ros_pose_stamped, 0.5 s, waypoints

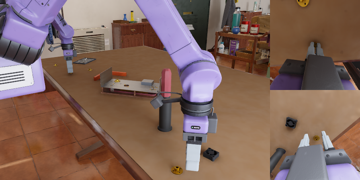R 369 -532 803, 0 0 -100, -68 -73 0, 46. L 381 464 783, 0 0 -100, -29 -96 0, 10. Base. Camera 10 -875 1155, 48 80 -35, 85 -52 -2
right_pose: {position: {x: 0.3690, y: -0.5322, z: 0.8030}, orientation: {x: -0.930, y: 0.368, z: -0.001, w: 0.001}}
right_gripper: {position: 0.0463}
left_pose: {position: {x: 0.3809, y: 0.4642, z: 0.7827}, orientation: {x: 0.989, y: -0.145, z: 0.000, w: 0.002}}
left_gripper: {position: 0.0098}
base: {forward: 0.0000, left: 0.0000, turn_left: 0.000}

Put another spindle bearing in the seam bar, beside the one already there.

right_pose: {position: {x: 0.3690, y: -0.5323, z: 0.8029}, orientation: {x: -0.930, y: 0.368, z: -0.001, w: 0.001}}
left_pose: {position: {x: 0.4459, y: 0.4384, z: 0.8671}, orientation: {x: 0.938, y: -0.348, z: 0.000, w: 0.001}}
left_gripper: {position: 0.0000}
